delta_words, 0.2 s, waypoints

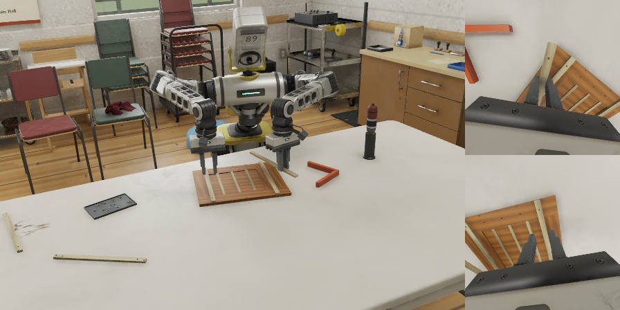R -109 633 1363, 0 100 1, -99 0 -17, 26. L 141 657 1414, 1 100 -1, -85 0 -53, 13. Base. Camera 734, -2 39 92, 100 5 0

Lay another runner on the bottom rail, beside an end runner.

R down 1 tipaway 0 L left 50 near 10 cw 12 close 13 B500500500
